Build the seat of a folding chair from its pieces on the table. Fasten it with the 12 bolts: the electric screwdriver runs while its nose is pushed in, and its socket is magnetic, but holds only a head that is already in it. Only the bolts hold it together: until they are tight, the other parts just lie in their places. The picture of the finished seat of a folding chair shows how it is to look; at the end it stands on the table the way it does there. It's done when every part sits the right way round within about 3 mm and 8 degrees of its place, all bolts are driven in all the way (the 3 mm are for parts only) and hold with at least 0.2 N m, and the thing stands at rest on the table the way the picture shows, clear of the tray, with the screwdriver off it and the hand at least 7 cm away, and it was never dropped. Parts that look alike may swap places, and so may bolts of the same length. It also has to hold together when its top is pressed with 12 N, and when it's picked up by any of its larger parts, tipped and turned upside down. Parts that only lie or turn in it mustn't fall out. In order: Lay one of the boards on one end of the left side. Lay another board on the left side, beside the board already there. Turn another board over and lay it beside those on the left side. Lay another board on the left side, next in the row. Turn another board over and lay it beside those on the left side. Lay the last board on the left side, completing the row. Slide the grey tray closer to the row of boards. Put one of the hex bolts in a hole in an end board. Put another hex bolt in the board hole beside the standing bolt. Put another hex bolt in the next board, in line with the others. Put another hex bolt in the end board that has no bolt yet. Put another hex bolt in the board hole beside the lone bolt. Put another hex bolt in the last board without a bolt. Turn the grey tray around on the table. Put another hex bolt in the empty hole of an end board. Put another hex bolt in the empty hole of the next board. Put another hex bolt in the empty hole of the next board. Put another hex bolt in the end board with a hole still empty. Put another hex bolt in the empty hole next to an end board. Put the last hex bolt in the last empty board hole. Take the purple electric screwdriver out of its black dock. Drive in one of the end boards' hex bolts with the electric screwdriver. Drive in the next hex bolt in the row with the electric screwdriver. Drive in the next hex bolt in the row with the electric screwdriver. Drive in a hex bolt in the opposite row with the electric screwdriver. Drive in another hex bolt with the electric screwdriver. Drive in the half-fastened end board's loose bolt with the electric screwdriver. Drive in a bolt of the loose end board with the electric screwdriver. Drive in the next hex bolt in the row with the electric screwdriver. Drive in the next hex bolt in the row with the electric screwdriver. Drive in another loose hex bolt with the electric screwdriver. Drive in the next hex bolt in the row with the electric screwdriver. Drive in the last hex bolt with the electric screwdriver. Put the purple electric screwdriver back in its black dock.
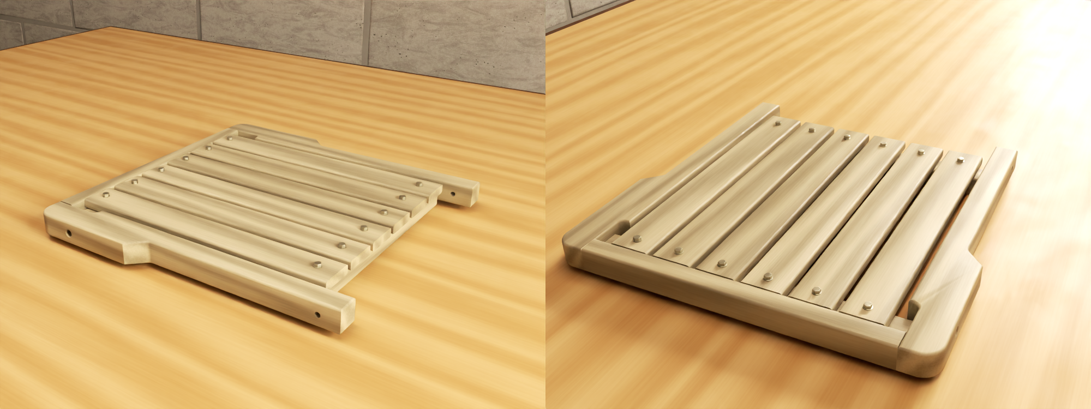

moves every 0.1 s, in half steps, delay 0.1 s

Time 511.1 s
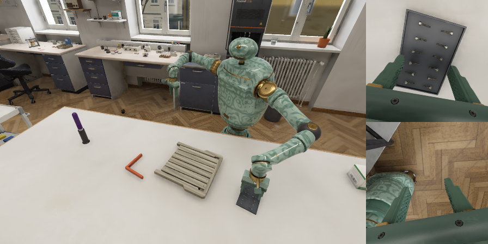C536 R482671586500600499439501579058e517607649 L584697375502600494411504546064e647627410

L491480492473466493460
L490484490467458494482
L489488492463454494500
L490490490462452491500
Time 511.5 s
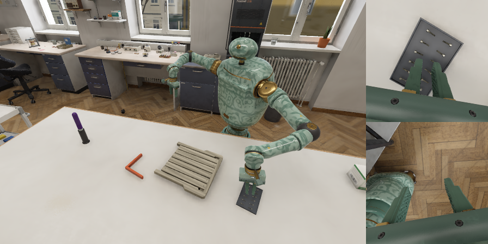C536 R482671586500600499439501579058e517607649 L581693373513595470402517511017e645628409

L490490490462450491500
L491492492461450493500
L490494493461452493500
L490494493460452491500
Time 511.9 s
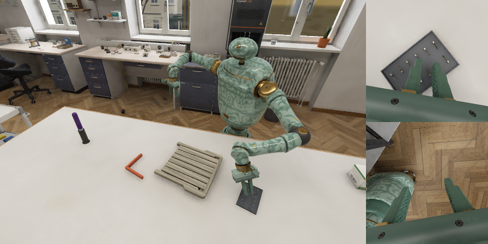C536 R482671586500600499439501579058e517607649 L580692371529584455405520475017e634634409

L491494496461450490500
L491494496462450491500e426518505
L490494498461452493500
L491498499464456492500
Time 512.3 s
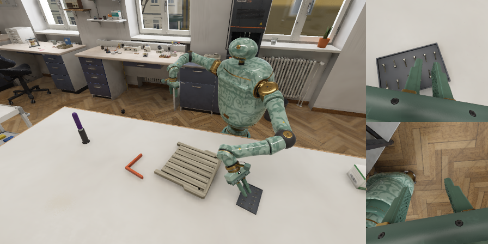C536 R482671586500600499439501579058e517608649 L577690370555565448425511435017e619639410

L492504501467460494500e428498513
L496514502473466496500
L496520502481476496500e448500512
L498528503488486496500
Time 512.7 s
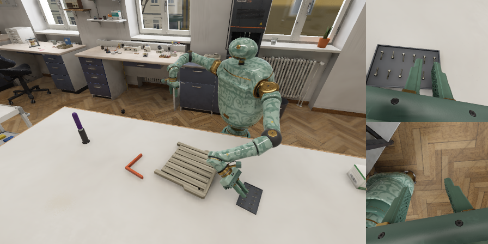C536 R482671586500600499439501579058e517607649 L576693371568555451441502420017e605639413

L498526503
L500522503499498502500
L502514501
L500508500500500500500
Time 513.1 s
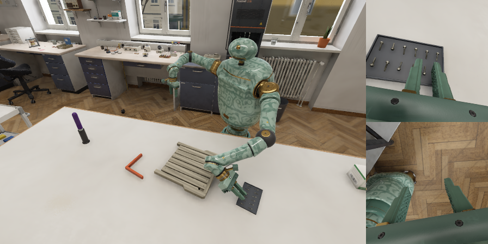C536 R482671586500600499439501579058e518608649 L576698371569553452443499418017e603642415

hold
hold
L502498501
hold
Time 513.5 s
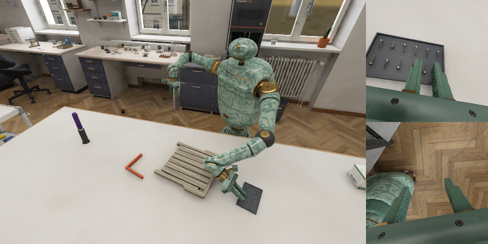C536 R482671586500600499439501579058e518608649 L576698371570553452443500418017e602642415

hold
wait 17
L500500500500500500495
L502502501
L502504501
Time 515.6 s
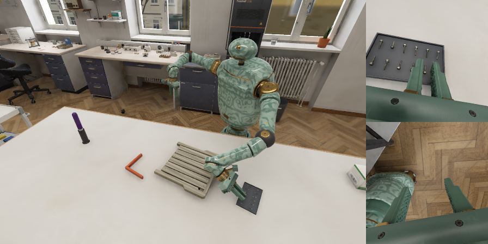C536 R482671586500600499439501579058e518608649 L576699371570553452443500418012e602642415

L503506500
L503508500500502500500
L503508500
hold
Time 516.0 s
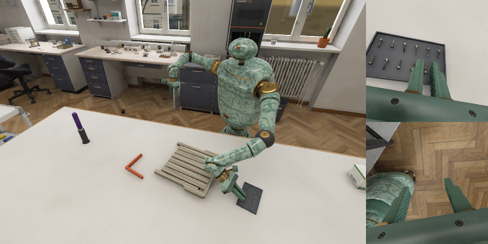C536 R482671586500600499439501579058e517608649 L576700371569553451442500418012e602643416

hold
L500500500
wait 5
L502502501
L502504501
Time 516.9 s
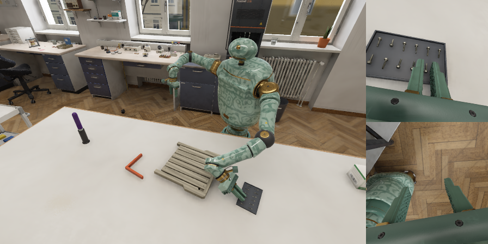C536 R482671586500600499439501579058e517608649 L576701371569553451442500418012e602643416

L501504498
L501504498
L500504500
L499504502
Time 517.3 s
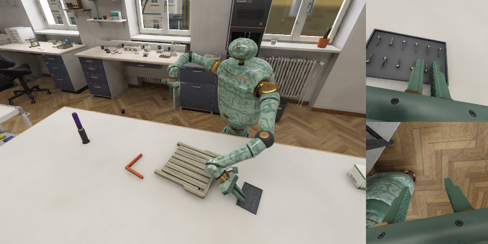C536 R482671586500600499439501579058e517608649 L576702371569553451443500418012e602644416

L500504500
L500504500
L502506501
L500500500
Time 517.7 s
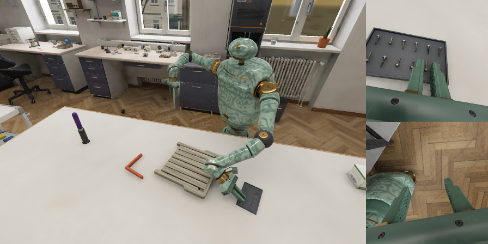C536 R482671586500600499439501579058e518608649 L576702371569553451442500418012e601644417

hold
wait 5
L502500501
hold
hold
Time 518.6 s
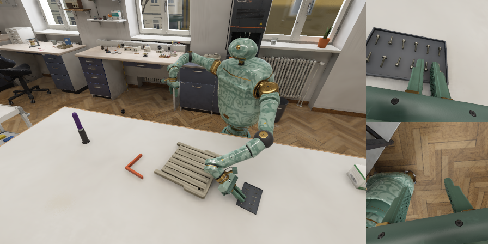C536 R482671586500600499439501579058e517608649 L576702371569553451442500418012e602644416

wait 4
L502500501500500500488
hold
L501500498
hold
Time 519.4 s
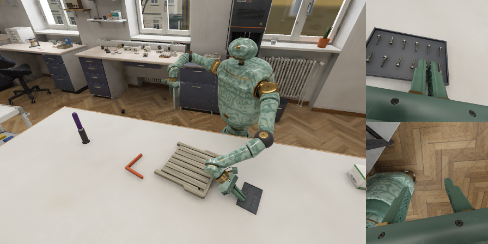C536 R482671586500600499439501579058e517608649 L576702371569553451442500418006e602644416

L500498500
L500492500
L500484500
L500476503500500503500
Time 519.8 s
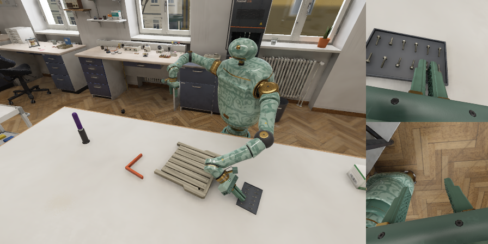C536 R482671586500600499439501579058e517608649 L576701371569553451442500418006e602643416

L495470507504500508500
L486466512510500514500
L478470521518500523500
L469476530526498533500
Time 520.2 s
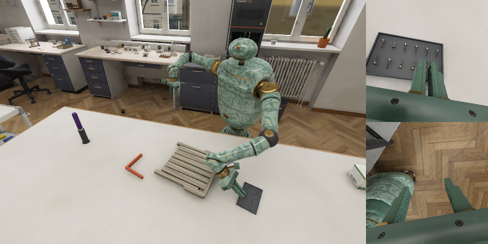C536 R482671586500600499439501579058e518608649 L572694374561567456442500419006e607638413

L459480537529498542500
L449482545535500548500
L444484549538500551500
L444482549537500552500
